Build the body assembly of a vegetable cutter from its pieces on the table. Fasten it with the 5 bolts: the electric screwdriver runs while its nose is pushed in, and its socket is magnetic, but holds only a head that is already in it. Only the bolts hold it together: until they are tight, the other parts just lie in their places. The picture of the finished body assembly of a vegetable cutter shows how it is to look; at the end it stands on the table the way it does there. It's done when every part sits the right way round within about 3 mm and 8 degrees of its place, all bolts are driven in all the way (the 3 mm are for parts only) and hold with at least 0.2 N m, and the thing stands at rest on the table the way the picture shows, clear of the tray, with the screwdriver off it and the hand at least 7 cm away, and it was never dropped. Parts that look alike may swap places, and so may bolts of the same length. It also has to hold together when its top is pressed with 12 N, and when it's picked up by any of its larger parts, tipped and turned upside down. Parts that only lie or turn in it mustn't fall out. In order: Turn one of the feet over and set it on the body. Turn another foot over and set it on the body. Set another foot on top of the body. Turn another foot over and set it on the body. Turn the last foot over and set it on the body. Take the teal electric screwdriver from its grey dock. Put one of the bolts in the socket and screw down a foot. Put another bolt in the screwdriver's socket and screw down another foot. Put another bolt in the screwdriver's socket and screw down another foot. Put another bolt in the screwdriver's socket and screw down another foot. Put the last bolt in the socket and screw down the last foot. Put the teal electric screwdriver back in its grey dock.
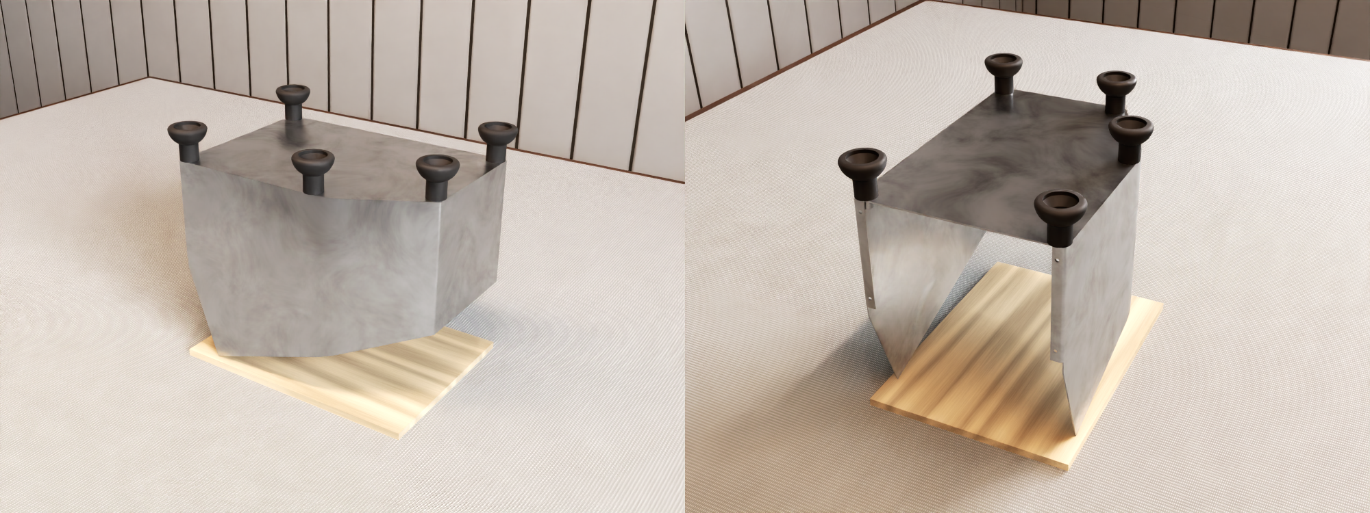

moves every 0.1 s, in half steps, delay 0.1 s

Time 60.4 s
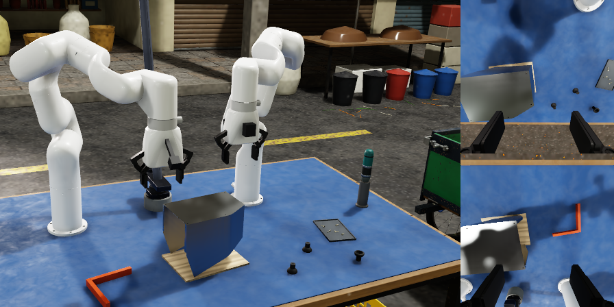C520 R466649598500600499410500457089e375579654 L519647644500600500590500543089e547581747

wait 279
L503504497500498500460
L509510492500494500460
L520524485500486500460
L533538475500476500500
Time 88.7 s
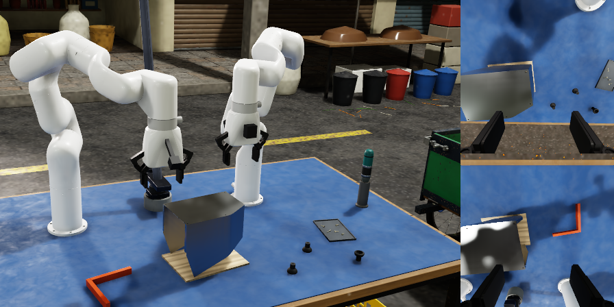C520 R466649598500600499410500457089e375579654 L520648643500600500589500546087e546581747

L543552465500468500460
L549558458500464500460
L552562457500462500468
L555560460498462499500
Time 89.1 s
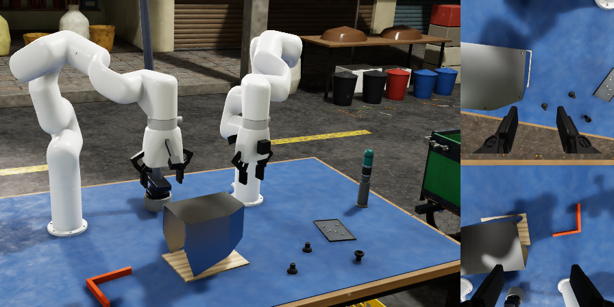C520 R466649598500600499410500457089e375579654 L529659636500600501576499565052e542579741

L559560458497460500500
L558562454497460500500
L553560453497460500500
L550562453498460499500
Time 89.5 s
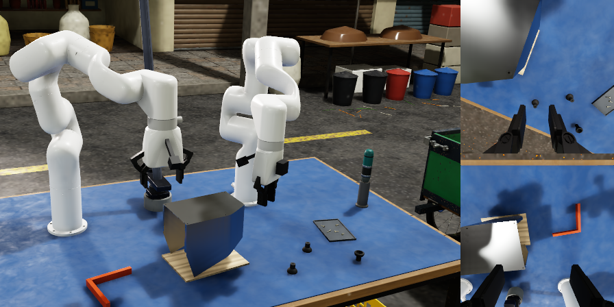C520 R466649598500600499410500457089e375579654 L540671627500600500555500583033e536578730

L555564454498460499500
L554562456498462499500
L557560458497460500500
L554560456497460500500
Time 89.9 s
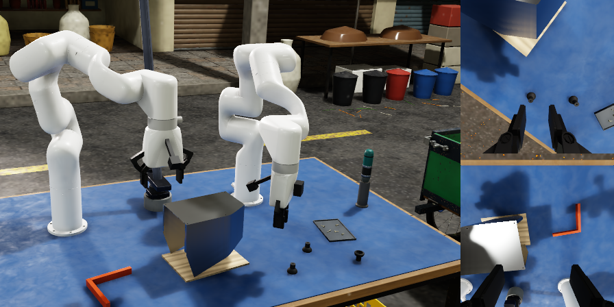C520 R466649598500600499410500457089e375579654 L551684618500600501529499596033e529581715

L549564462500466500500
L533570472500478500500
L518566484497488500500e485528452
L506550492
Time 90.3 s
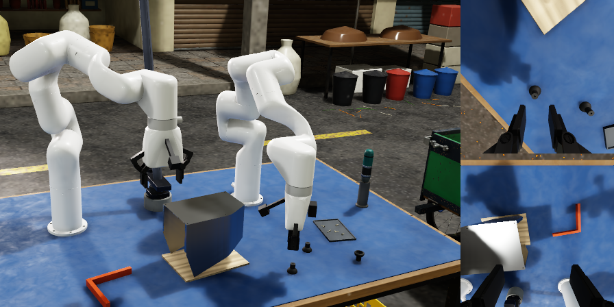C520 R466649598500600499410500457089e375579654 L560697611500600501509499600033e525587700

L501526496
L498510499
L498504499500500500500
hold
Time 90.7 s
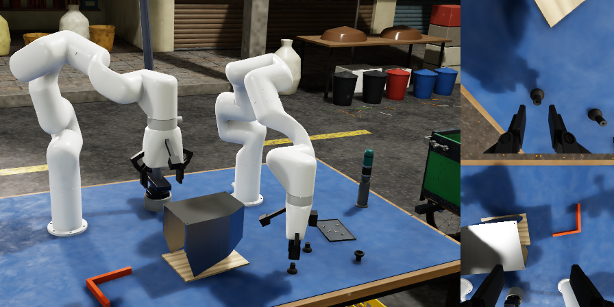C520 R466649598500600499410500457089e375579654 L561703611500600500508500600033e523590695

L500500500
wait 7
L500502500
L500510500
L499522502
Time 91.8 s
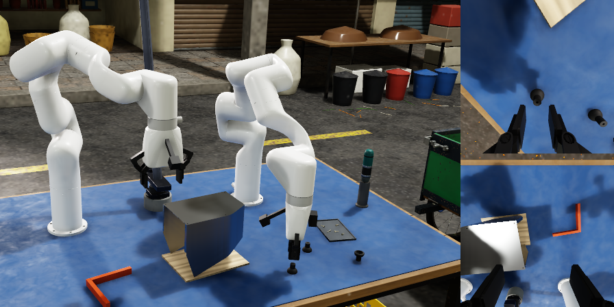C520 R466649598500600499410500457089e375579654 L561703610500600500507500600033e523590695

L499534502
L500540500
L501534498
L501524498
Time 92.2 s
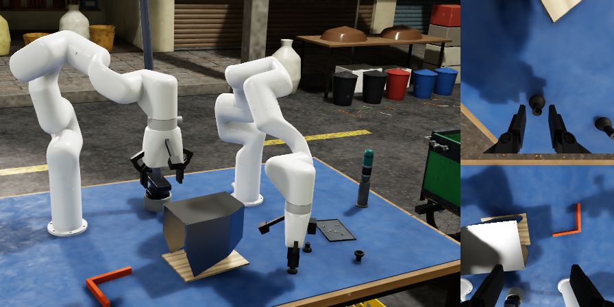C520 R466649598500600499410500457089e375579654 L561710611500600500507500600033e523592692

hold
hold
L500500500
L500500500500500500466
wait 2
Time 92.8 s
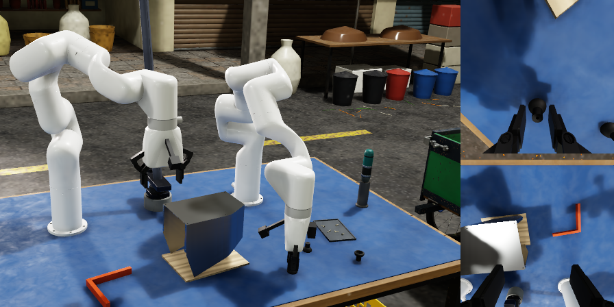C520 R466649598500600499410500457089e375579654 L561712610500600500507500600033e523593690

hold
hold
hold
hold
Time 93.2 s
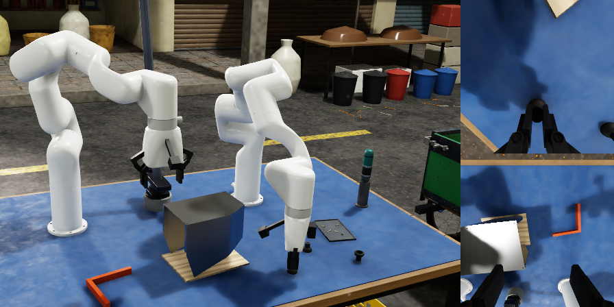C520 R466649598500600499410500457089e375579654 L561712610500600500507500600015e523593690

hold
hold
hold
hold
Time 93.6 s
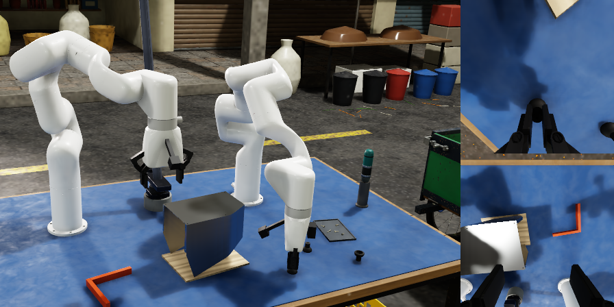C520 R466649598500600499410500457089e375579654 L561712610500600500507500600014e523593690

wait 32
R500500500500500500460
R504500498501504498460 L500492500499498502500
R508500496502508494460 L500482500498494506500
R518498494505516491464 L500462500494488513500
R526496490508524486500 L502444501492482519500
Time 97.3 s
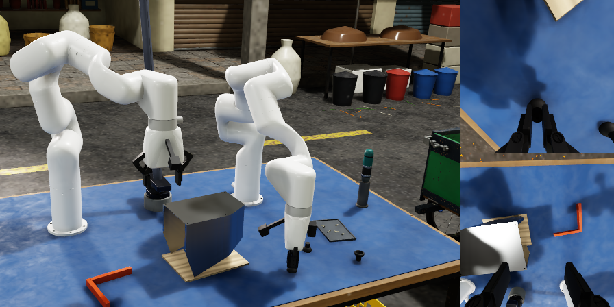C520 R467649598502600500409502459073e375579654 L560710610498600499506501600014e524592691

R536496490512532482500 L501426498490478525500
R537498486513536480500 L500422500492476529500
R538498487516536480500 L497418497493476531500
R539496490518534481500 L497418495493476531500
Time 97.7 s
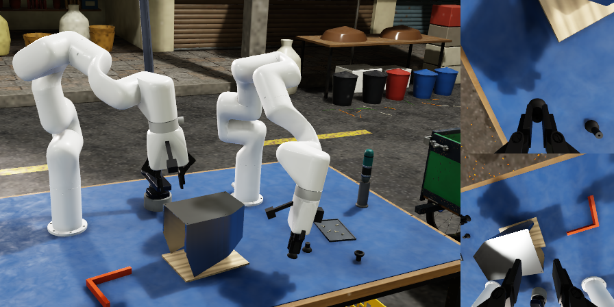C520 R473648596514599506403515480046e378579655 L561697610483598491490507599014e529587699

R537496489518536481500 L497416495495476532500
R539498493519534482500 L498418496495476532500
R536498490521534481500 L491422498496478533500
R538498492522534482500 L489424501496478533500
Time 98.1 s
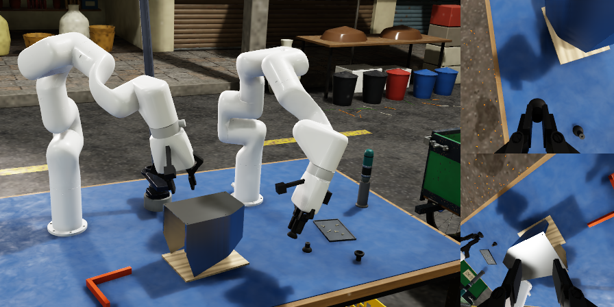C520 R481647594528595513404528506046e382579654 L560680610465592483472507596014e533584706

R533498491524534483500 L481434508498478534500
R532498495525532484500 L474442510500478536500
R529496493525532484500 L467450512501480537500
R529496495527530486500 L460456514502482535500
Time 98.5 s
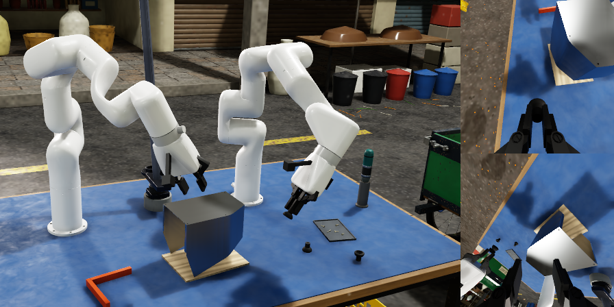C520 R488647593543588520412535534046e387579654 L556666611447581474456500590014e536582713

R528498500530528485500 L453464516502482535500
R526496500530528485500 L449472518502484535500
R522498498531530487500 L445474520504484537500
R523498503532528489500 L445474520504484537500
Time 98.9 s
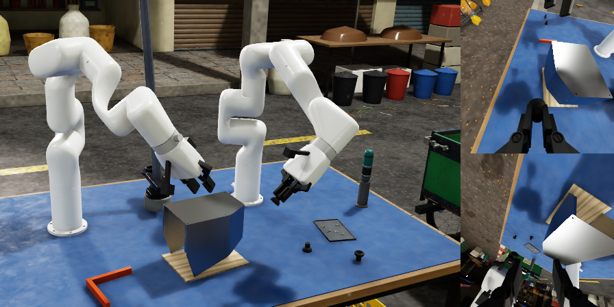C520 R494646592556579527426533558046e390579654 L547658614433566468447486583014e536580719

R520498504533526488500 L444474522506486538500
R519496505533524488500 L444476522506488538500
R513496506534524489500 L445476520506488538500
R512494507536522490500 L447476521508490538500
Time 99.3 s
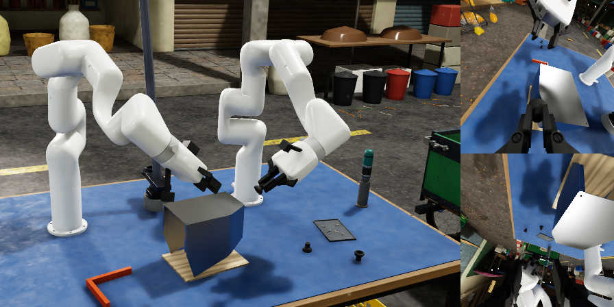C520 R498646593567567532441523577046e393579654 L536653618421548462444469577014e537579726

R508496509538522492500 L445476520510490539500
R508496512539520490500 L445472520508492538500
R504494514537518489500 L445474520507494539500
R500496516539518490500 L447474521507494539500e510500523
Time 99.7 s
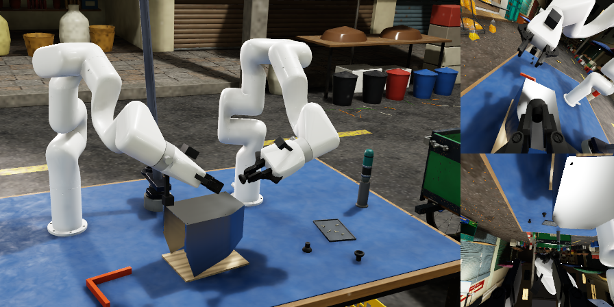C520 R501645594576554536455504589046e393580654 L524648622414529459449450570014e537578732

R498494519540516491500 L444476522510496539500
R495494522540514491500 L444472519510496539500
R491496524539512493500 L437480508506498531500
R487494526541512494500 L431488493505500519500
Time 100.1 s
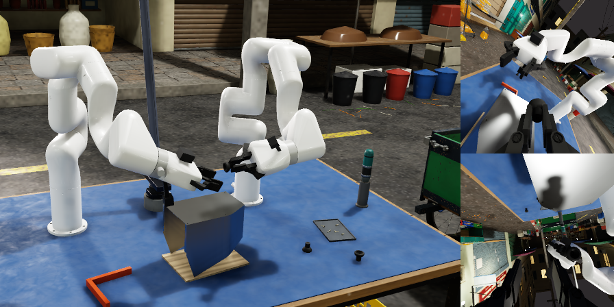C520 R500644598584538540465481592046e392579653 L513642626410507457463433565014e538578736

R482494529542510493500 L440496485502500510500
R476494532542508493500 L461498484
R471494539542506493500 L482500491
R463490542542506493500e444498499
